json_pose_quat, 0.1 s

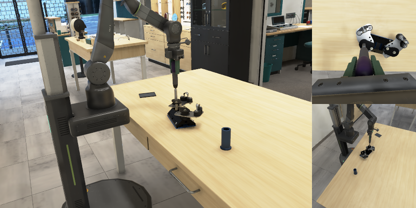R 457 -97 254, 0 0 -100, 11 -99 0, 35. Base. Camera -254 -1373 619, 39 85 -35, 90 -44 -7
{"arm": {"position": [0.457, -0.097, 0.254], "rotation": [0.001, 0.998, 0.055, -0.001], "gripper": 0.035}, "base": [0.000, 0.000, 0.000]}

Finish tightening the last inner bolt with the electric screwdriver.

{"arm": {"position": [0.455, -0.100, 0.265], "rotation": [-0.001, 0.998, 0.055, -0.001], "gripper": 0.025}}
